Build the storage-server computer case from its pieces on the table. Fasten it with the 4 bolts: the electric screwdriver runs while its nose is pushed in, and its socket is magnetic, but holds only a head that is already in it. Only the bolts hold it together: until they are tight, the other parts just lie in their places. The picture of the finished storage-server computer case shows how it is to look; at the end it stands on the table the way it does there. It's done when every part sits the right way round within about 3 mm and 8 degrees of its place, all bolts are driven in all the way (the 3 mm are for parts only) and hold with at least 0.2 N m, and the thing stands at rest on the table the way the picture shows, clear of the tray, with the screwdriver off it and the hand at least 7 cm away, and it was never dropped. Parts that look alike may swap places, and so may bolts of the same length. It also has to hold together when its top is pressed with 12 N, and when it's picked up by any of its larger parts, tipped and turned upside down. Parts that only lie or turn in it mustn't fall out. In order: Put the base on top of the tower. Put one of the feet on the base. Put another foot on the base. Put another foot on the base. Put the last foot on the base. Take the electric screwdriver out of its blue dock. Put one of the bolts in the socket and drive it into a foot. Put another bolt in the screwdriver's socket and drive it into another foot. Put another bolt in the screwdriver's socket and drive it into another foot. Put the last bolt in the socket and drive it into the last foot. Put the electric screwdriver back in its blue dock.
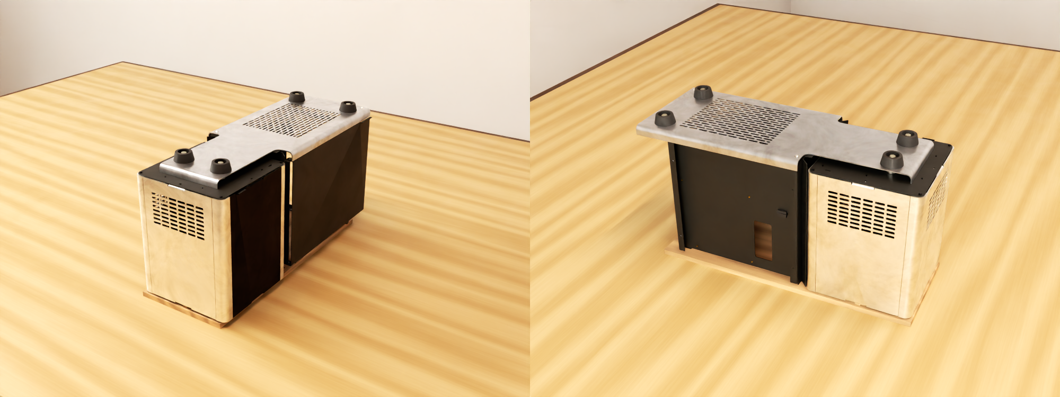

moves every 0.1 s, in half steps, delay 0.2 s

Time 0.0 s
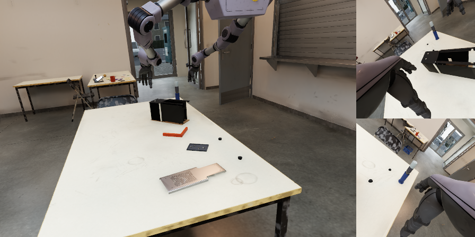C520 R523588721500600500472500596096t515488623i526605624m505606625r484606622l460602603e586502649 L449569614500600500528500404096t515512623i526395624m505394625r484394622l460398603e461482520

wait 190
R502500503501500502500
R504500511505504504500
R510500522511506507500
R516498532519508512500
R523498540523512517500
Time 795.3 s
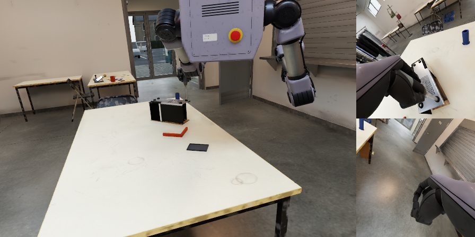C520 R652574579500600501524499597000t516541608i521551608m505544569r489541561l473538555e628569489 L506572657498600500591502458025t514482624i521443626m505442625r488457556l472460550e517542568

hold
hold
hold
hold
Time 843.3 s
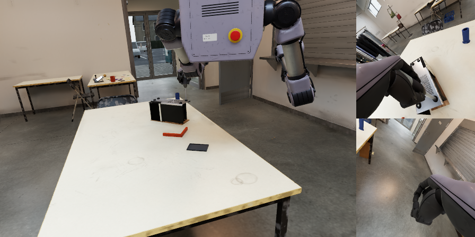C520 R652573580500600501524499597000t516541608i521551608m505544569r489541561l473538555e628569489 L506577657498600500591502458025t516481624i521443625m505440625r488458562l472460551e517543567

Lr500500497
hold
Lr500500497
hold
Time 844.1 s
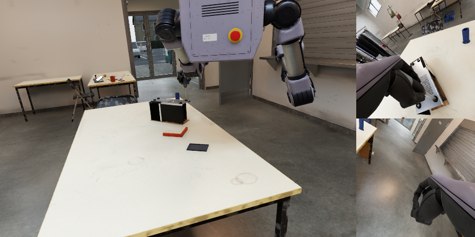C520 R652573580500600501524499597000t516541608i521551608m505544569r489541561l473538555e628569489 L506577657498600500591502458025t516481624i521443625m505441625r488457561l472460551e517543567

Lr500499497
hold
hold
hold
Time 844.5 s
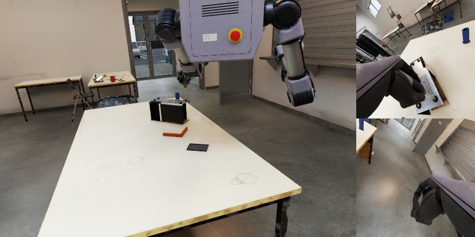C520 R652573580500600501524499597000t516541608i521551608m505544569r489541561l473538555e628569489 L506577657498600500591502458025t516481624i521443625m505440625r488456560l472460551e517543567

hold
hold
hold
hold
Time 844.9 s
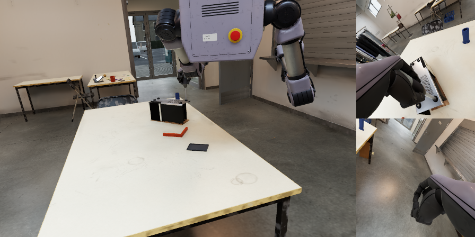C520 R652573580500600501524499597000t516541608i521551608m505544569r489541561l473538555e628569489 L506577657498600500591502458025t516481624i521443625m505440625r488456559l472460551e517543567

hold
hold
hold
hold
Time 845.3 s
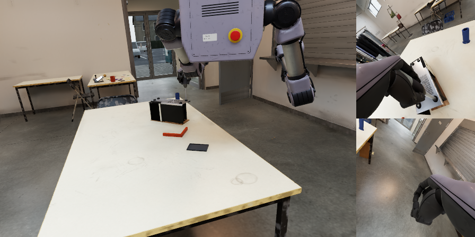C520 R652573580500600501524499597000t516541608i521551608m505544569r489541561l473538555e628569489 L506577657498600500591502458025t516481624i521443625m505440625r488456559l472460551e517543567

hold
hold
hold
hold
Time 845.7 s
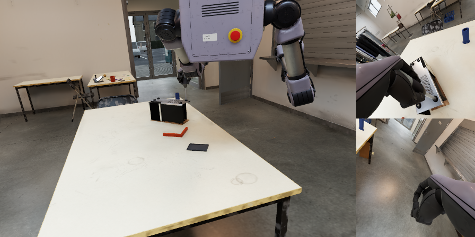C520 R652573580500600501524499597000t516541608i521551608m505544569r489541561l473538555e628569489 L506577657498600500591502458025t516481624i521443625m505440625r488456559l472460551e517543567

hold
hold
hold
Li498520491
